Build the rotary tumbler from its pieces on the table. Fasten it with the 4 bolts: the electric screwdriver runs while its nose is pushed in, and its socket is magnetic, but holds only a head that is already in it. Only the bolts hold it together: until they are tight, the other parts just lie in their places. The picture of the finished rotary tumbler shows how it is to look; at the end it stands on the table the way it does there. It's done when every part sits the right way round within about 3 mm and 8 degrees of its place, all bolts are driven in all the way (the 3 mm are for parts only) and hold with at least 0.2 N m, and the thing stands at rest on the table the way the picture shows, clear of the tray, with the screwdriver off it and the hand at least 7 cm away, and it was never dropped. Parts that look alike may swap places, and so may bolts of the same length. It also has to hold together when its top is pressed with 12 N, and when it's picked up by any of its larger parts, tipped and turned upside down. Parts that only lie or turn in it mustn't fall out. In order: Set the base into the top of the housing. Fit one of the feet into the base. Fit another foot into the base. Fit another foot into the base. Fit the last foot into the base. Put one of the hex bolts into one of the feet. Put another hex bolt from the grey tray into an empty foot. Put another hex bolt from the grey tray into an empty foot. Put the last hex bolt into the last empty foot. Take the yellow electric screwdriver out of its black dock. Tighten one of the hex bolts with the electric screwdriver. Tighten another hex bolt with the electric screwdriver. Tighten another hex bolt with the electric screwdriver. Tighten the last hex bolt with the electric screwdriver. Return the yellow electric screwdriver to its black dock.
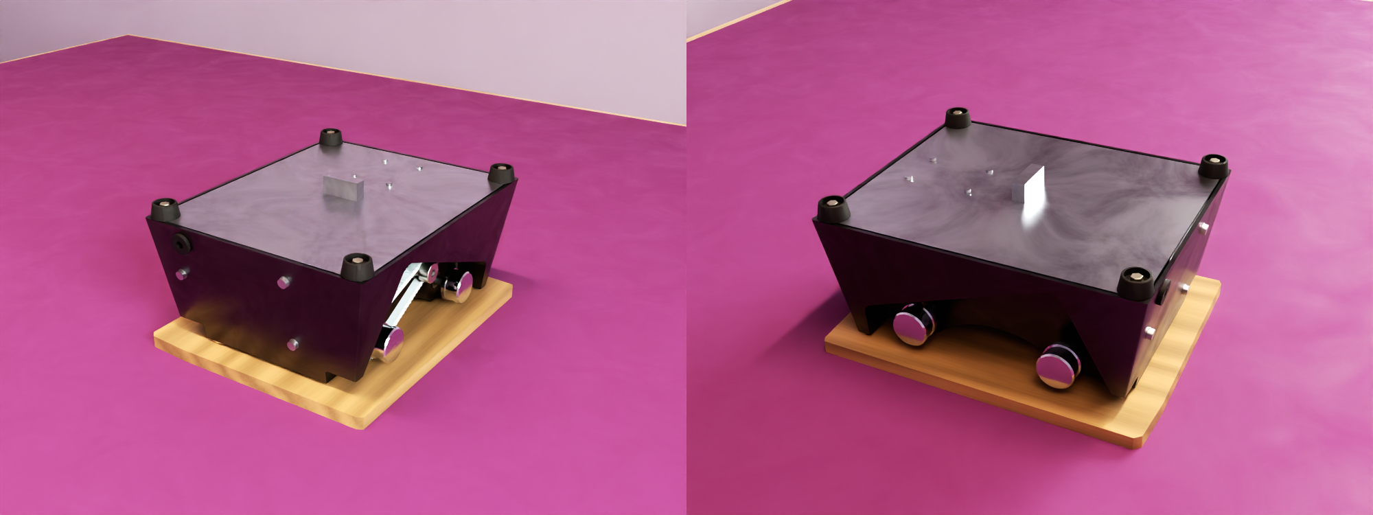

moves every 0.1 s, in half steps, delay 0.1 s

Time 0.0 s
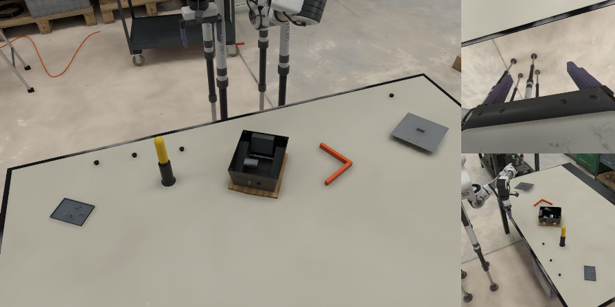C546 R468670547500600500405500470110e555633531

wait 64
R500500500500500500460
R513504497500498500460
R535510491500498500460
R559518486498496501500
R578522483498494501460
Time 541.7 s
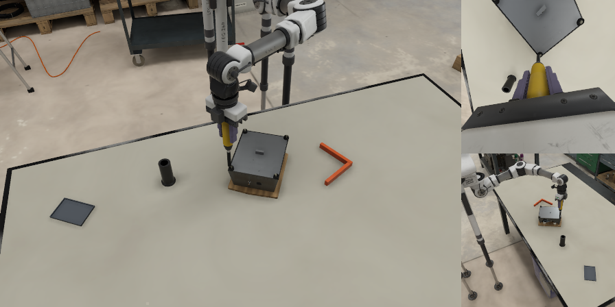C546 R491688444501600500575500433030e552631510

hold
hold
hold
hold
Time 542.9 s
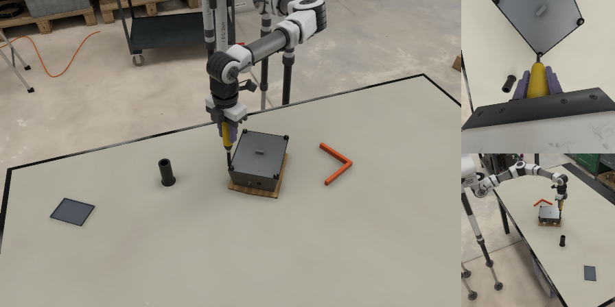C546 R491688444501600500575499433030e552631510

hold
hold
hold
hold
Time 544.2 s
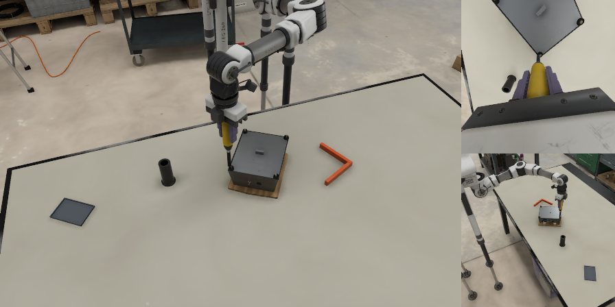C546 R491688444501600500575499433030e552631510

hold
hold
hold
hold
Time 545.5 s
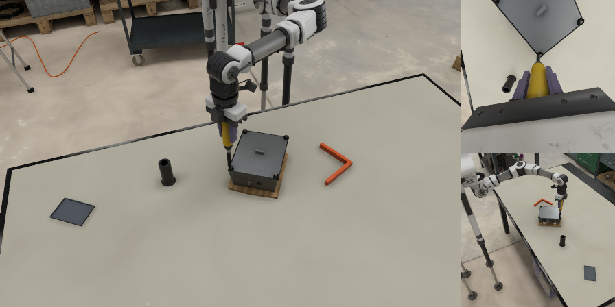C546 R491688444501600500575499433030e552631510

hold
hold
hold
hold
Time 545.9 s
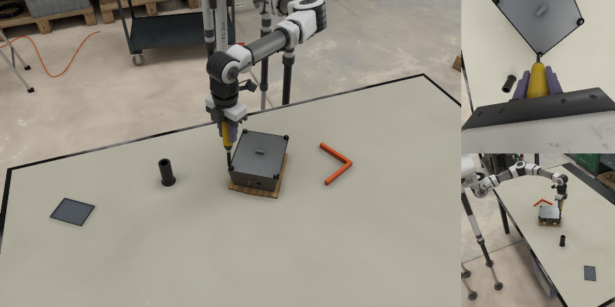C546 R491688444501600500575499433030e552631510

hold
hold
R498496501
R497492503
R495488504
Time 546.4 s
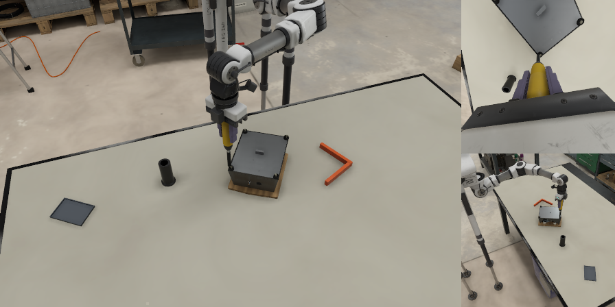C546 R491688444501600500575499433030e552631510

R495486504
R495490504
hold
hold
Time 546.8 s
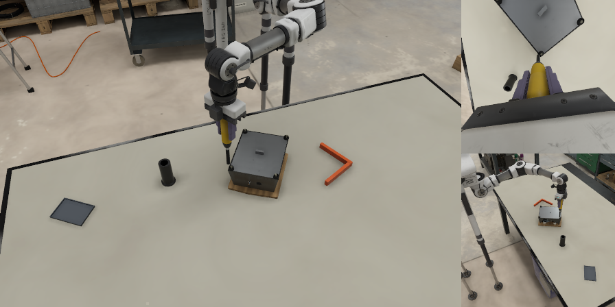C546 R490686445501600500575499434030e552630510

R500496500
hold
hold
hold
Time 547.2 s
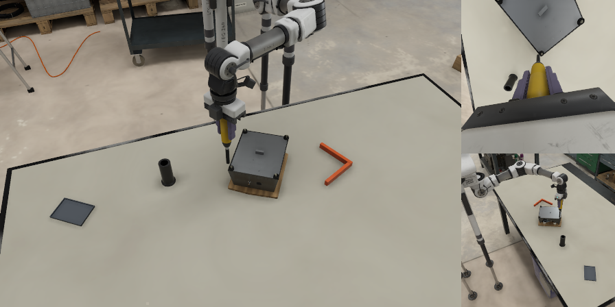C546 R490685445501600500575499433030e552630510

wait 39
R503500497
R511502491
R514504488
R511502491
R506502498
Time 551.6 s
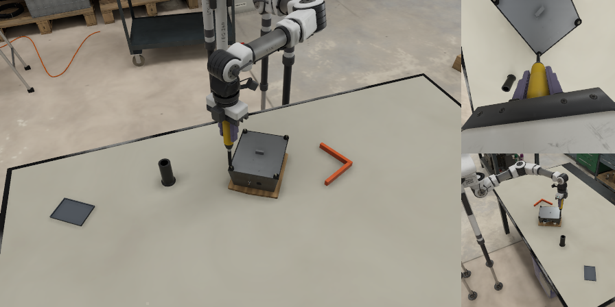C546 R492686443501600500575500434030e552630510

hold
hold
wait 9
R499500498
hold
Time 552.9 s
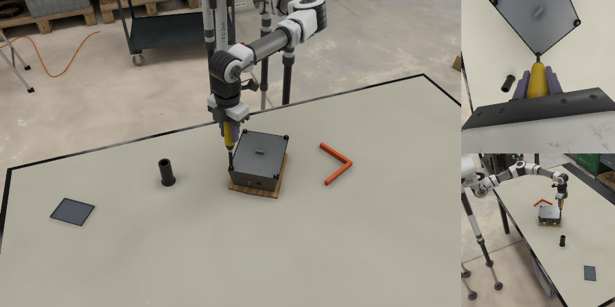C546 R492687443501600500575499433030e552630510

R499502498
hold
R500502500
hold
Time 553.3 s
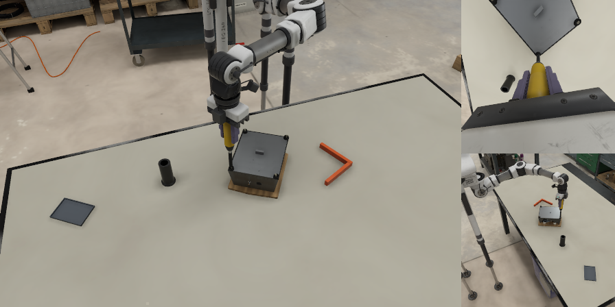C546 R492687443501600500575499433030e552631510

R500502500
hold
R500502500
hold
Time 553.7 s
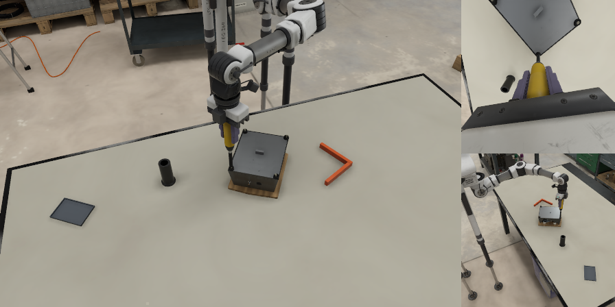C546 R492687443501600500575499433030e552631510

hold
hold
hold
hold
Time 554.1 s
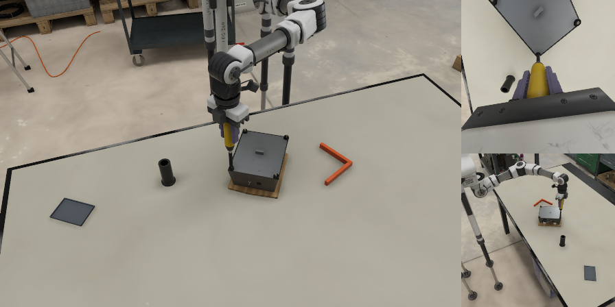C546 R492687443501600500575499433030e552631510

hold
hold
hold
hold
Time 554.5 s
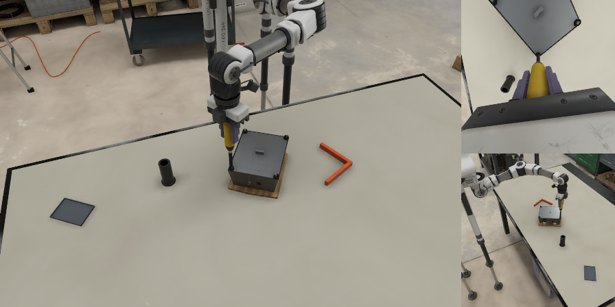C546 R492687443501600500575499433030e552631510

hold
hold
hold
hold
hold
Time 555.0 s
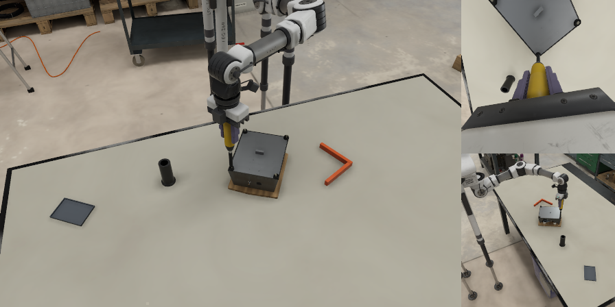C546 R492687443501600500575499433030e552631510

hold
hold
hold
hold
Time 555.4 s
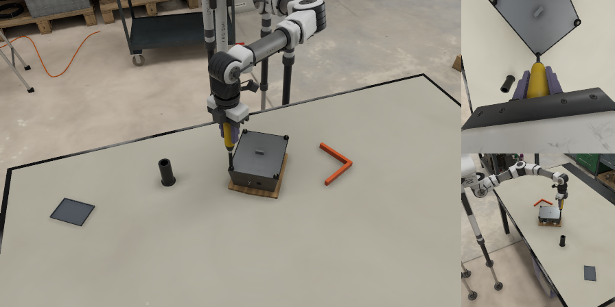C546 R492687443501600500575499433030e552631510

hold
hold
hold
hold
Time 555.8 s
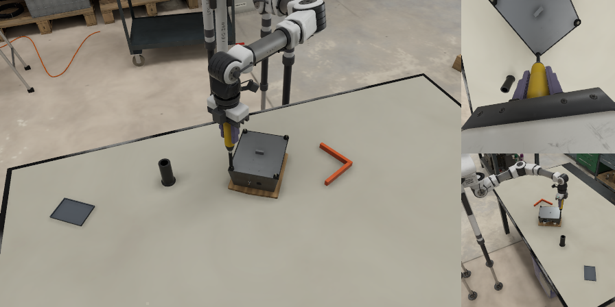C546 R492687443501600500575499433030e552631510

hold
hold
hold
hold
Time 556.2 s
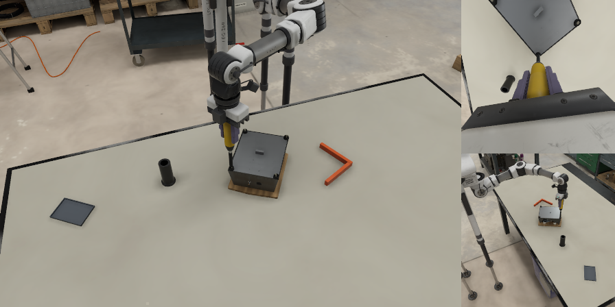C546 R492687443501600500575499433030e552631510

hold
hold
hold
hold
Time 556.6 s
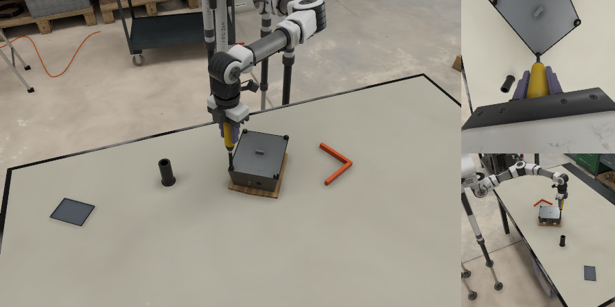C546 R492687443501600500575499433030e552631510

hold
hold
hold
hold
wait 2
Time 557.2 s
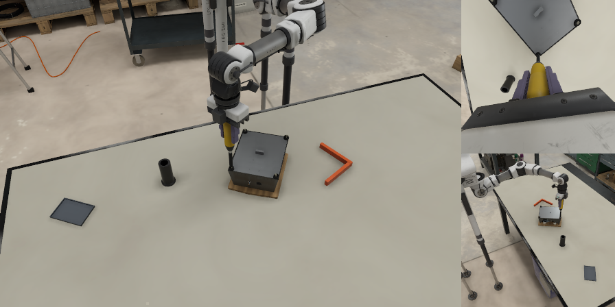C546 R492687443501600500575499433030e552631510

hold
hold
hold
hold
hold
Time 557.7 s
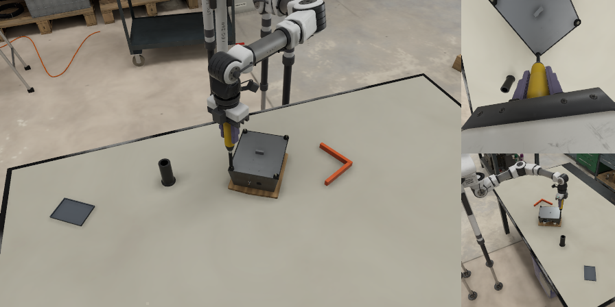C546 R492687443501600500575499433030e552631510

hold
hold
hold
hold
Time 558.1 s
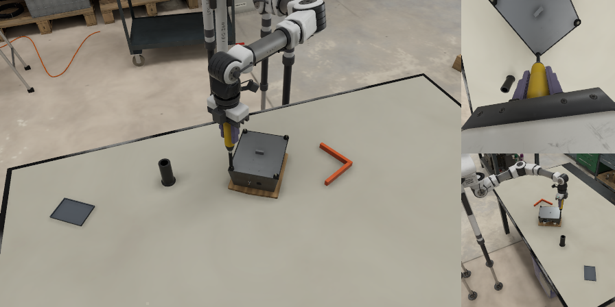C546 R492687443501600500575499433030e552631510

hold
hold
hold
hold
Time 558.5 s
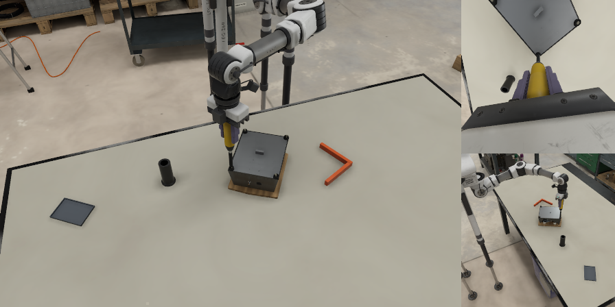C546 R492687443501600500575499433030e552631510

R500508500
R500512500
hold
R499506498
